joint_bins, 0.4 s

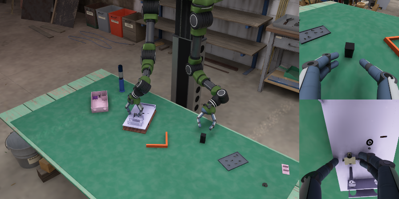R joints -37 32 55 -40 -95 -79, 572 64 56, 2 1 -100, -43 90 0, 49, tips 0 -35 146, 12 31 147, -12 33 147. L joints 69 -11 99 64 -89 22, 388 519 74, 75 34 -58, 41 -91 0, 50, tips 0 34 145, 12 -33 147, -12 -33 147. Torso joints 647. Base. Camera 1680 1245 1231, -61 -57 -55, -68 74 -1

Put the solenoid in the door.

128 127 133 128 125 126 103 128 130 127 128 129 128 128 126 128 128 128 128 128 128 128 101 128 128 128 128 128 128 128 128 128 128 128 128 128
